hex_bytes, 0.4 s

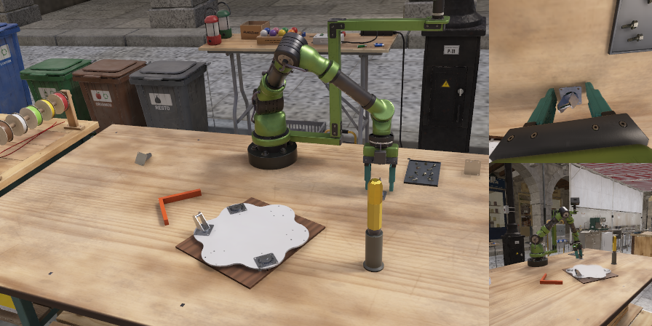R 320 763 1277, -6 98 -18, 96 0 -28, 56. Camera 783, -5 45 89, 100 10 0

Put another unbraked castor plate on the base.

7447CA7ED7A69E4487670
